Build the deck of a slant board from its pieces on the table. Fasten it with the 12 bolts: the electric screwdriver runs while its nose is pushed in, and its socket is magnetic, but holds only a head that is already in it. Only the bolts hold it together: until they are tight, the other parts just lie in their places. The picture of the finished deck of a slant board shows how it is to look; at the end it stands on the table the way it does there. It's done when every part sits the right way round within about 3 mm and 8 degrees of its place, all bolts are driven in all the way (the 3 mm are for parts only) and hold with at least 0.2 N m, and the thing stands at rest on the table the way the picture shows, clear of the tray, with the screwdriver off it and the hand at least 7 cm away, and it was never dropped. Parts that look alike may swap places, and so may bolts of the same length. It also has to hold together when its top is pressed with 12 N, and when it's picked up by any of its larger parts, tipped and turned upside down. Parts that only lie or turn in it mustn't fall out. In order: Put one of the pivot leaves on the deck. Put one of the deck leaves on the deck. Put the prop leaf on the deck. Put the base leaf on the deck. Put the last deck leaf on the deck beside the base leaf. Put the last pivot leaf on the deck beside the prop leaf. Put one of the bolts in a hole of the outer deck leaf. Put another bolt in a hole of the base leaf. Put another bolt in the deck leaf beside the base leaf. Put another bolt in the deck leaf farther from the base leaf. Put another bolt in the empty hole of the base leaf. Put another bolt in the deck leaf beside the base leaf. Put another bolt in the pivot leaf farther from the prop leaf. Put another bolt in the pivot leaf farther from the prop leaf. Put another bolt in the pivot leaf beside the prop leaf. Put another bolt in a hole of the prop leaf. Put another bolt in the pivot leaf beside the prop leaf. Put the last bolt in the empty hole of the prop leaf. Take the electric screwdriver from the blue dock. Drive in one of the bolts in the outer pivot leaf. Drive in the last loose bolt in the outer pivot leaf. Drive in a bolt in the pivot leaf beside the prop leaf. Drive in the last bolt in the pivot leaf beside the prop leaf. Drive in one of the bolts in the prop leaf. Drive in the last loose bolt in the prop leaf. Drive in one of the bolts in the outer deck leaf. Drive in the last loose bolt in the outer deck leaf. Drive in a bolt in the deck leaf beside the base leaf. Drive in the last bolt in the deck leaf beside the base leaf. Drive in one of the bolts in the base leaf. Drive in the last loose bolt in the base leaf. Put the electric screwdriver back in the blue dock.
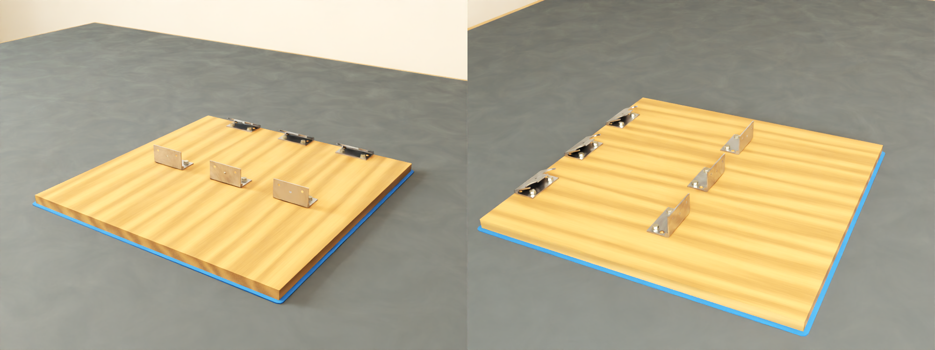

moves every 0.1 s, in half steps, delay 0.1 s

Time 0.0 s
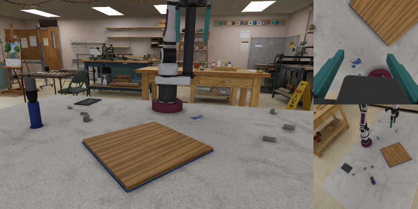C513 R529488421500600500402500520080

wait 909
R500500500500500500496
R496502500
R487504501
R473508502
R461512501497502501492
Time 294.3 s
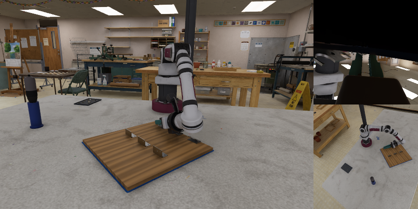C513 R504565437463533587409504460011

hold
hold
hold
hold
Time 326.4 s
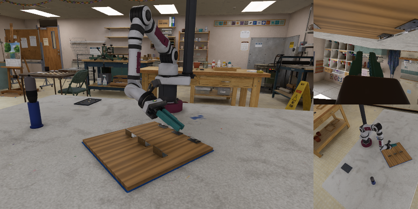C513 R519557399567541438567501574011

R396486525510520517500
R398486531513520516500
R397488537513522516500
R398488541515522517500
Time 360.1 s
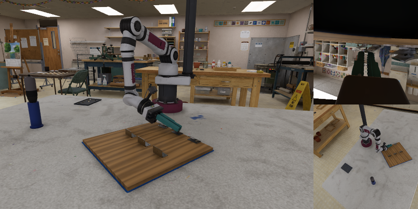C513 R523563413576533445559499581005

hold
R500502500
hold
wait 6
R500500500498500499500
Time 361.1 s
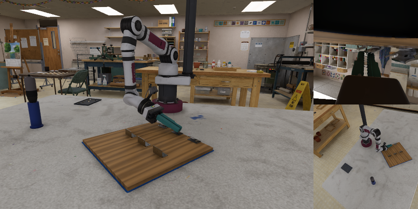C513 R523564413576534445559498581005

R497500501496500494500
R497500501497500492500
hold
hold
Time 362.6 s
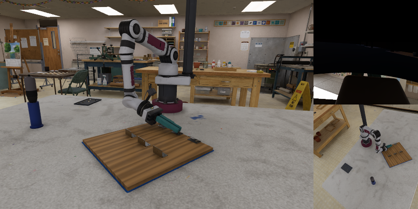C513 R522565413577530444559498581005

hold
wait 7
R500502500500500500514
R500502500500500500506
hold
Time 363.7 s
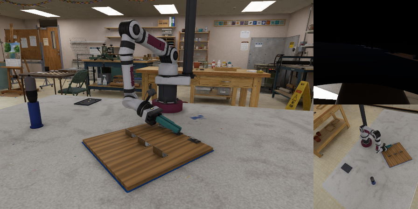C513 R522565413578529444559498581011

hold
hold
hold
hold
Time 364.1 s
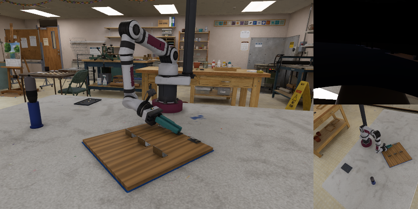C513 R522565413578529444559498581011

hold
hold
hold
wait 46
R500496500
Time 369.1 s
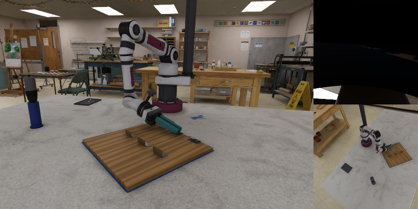C513 R522565413578529444559498581011

R499488502
R497480501
R494476499499502502500
R482476501500504504500
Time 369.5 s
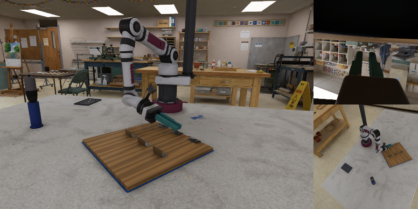C513 R522562413577530444559498581011

R468480504501506507500
R453484508504510510500
R437486510505514513500
R422484515506516516500
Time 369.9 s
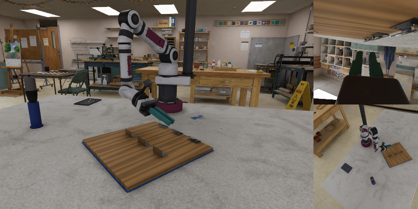C513 R511557415570537439566501575011

R408482522509518519500
R401482528513522521500
R402484532516524520500
R404486537516524520500
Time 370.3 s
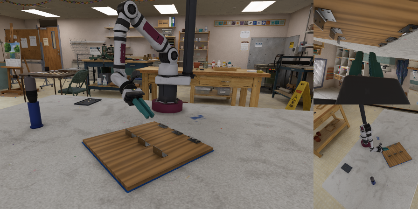C513 R491553421553552433577505564011

R402488541517522520500
R402492547518524519500
R404494553521524518500
R407494556523524518500
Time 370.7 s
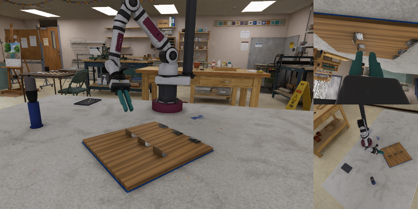C513 R469551432533566433586508551011

R409496557523524516500
R410498559522524514500
R411502562525524513500
R413504567526524511500
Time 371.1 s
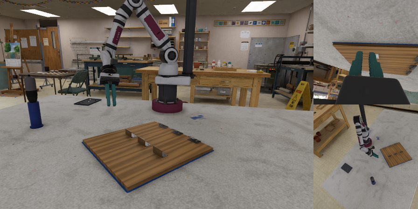C513 R450550445515579441593510536011

R412504569524524510500
R417506573525524508500
R420508577525524506500
R423510580526522505500
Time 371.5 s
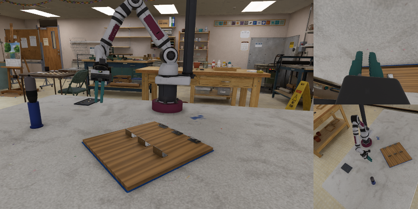C513 R432551461501589454597509521011

R426512582526522505500
R432512584525522502500
R435514587523520501500
R438516591523520501500
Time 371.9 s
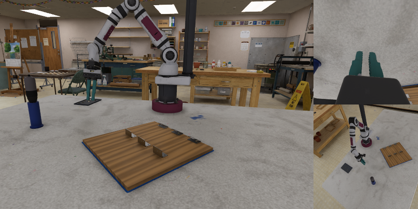C513 R417554480495595470599508507011

R441518592522520499500
R445516594523520497500
R449516596523520497500
R454518598521518496500
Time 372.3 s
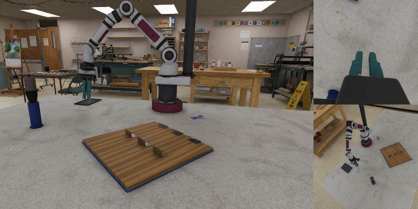C513 R405557500495599486600505493011

R460518600519518495500
R466518596519516495500
R472518592518514494500
R479518580515514495500
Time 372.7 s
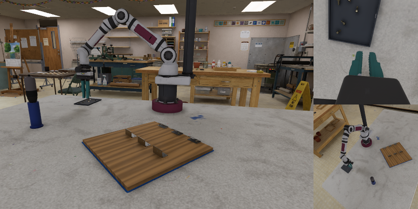C513 R398561522499600499598501482011

R484516567512512497500
R490516550510508498500
R492516534507504499500
R496518520505502498500
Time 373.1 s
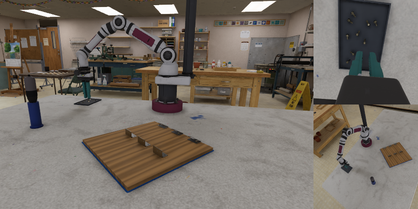C513 R395564533501600505597500475011

R499520508
R499516502
R500512500
hold
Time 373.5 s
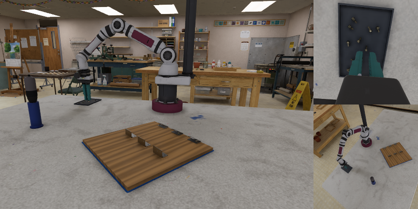C513 R395568534502600506597499475011

hold
hold
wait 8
R498504499
R499506497
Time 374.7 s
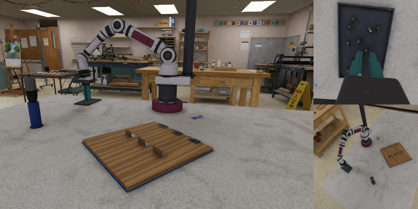C513 R395569534502600506597500475011

R499506497
R500506500
R500504500
R500506500
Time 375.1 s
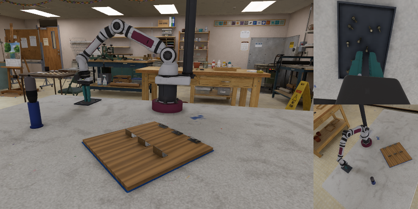C513 R395570534502600506597500475011

R500506500
R500506500
hold
hold
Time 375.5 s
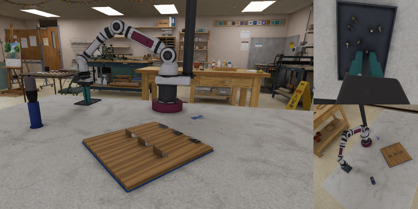C513 R395571534502600506597500475011

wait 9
R503498499499500502500
R503498499497500501500
hold
R500500500498500499500
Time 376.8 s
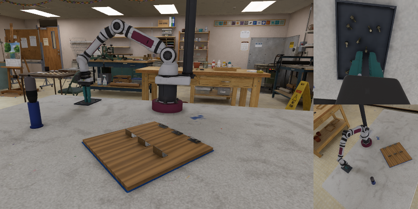C513 R395571533501600505597500475011

hold
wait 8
R499500502
hold
hold
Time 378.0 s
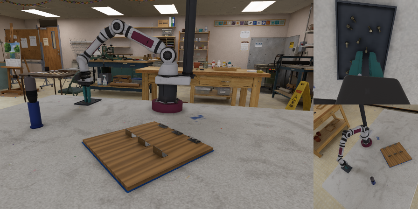C513 R395571534502600504597500475011

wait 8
R500500500500500500497
hold
R500500500500500500508
R500500500500500500497
hold
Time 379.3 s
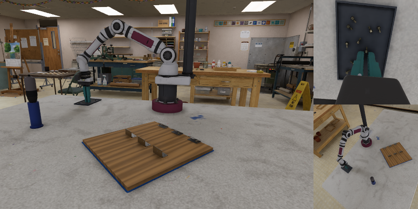C513 R395571534502600504597500475009

R500500500500500500497
hold
hold
hold
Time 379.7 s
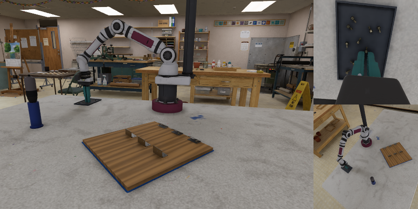C513 R395571534502600504597500475005

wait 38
R500496500
R500488500
R501482498
R503476493
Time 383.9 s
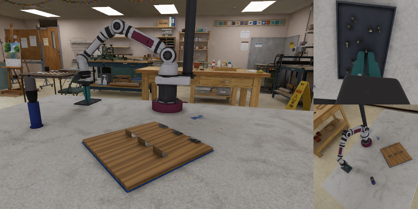C513 R395569534502600504597500475005

R506476481497498501500
R510482467494494504500
R514484452491492505500
R521484435490490504500
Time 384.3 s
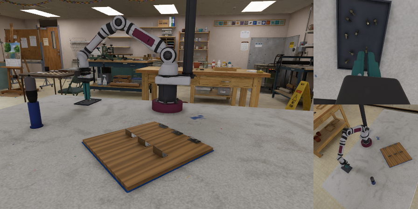C513 R397564528499600502597501478005

R530482419485486505500
R538480405482484506500
R544480401481482505500
R552480403479482504500
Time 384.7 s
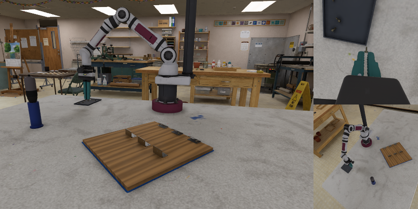C513 R404560510495599491599504488005

R558482405479482504500
R562482409477480503500
R568482412475480502500
R572482413474480500500
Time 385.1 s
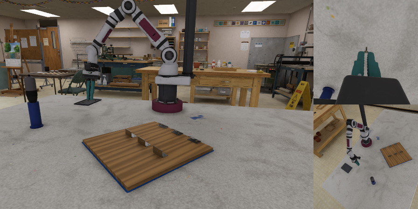C513 R416556489493597475600507501005

R575484415475478498500
R580486419473476497500
R584488420471476496500
R587490424471476496500
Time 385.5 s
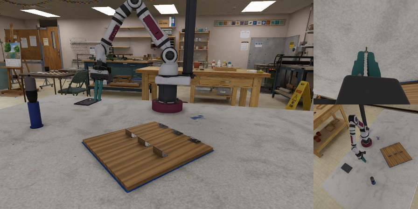C513 R433553471498591458598509516005

R590492427471474492500
R592492431470472489500
R596496432468472489500
R599498436467472486500
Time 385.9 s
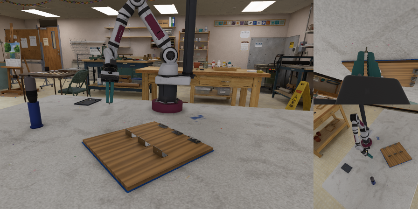C513 R453551455512580441594510533005

R599500440468470482500
R600504443472470479500
R601508445473470478500
R603512452473470478500
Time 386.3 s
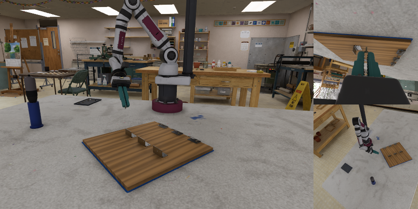C513 R475552442535563431586508550005

R600516458473470476500
R599520462479472474500
R594520468482474475500
R579518477485478479500
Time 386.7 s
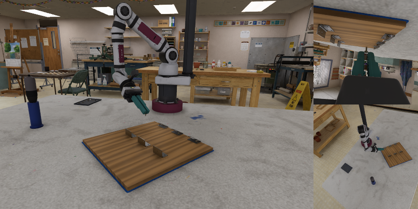C513 R494555433557546431576504565005

R561518485490484483500
R545518491492490488500
R528516496494494493500
R512518498
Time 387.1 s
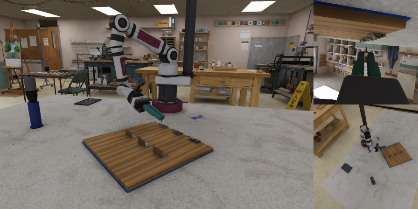C513 R509560429571531436567501574005

R503516499501498498500
R500512500
R500508500
hold
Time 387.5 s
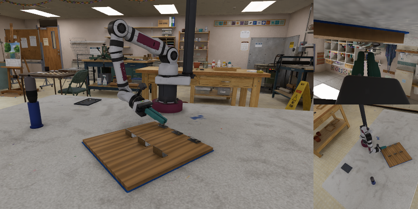C513 R510563429572530437566500575005

hold
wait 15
R500500500499500502500
R499502502497500503500
R499504502495500502500
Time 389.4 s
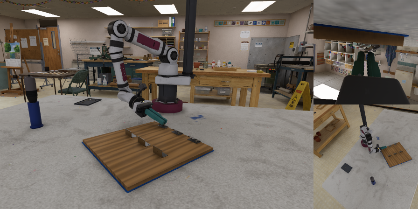C513 R510563429572531437566501575005

R499506502
R500504500499500502500
R500502500
hold
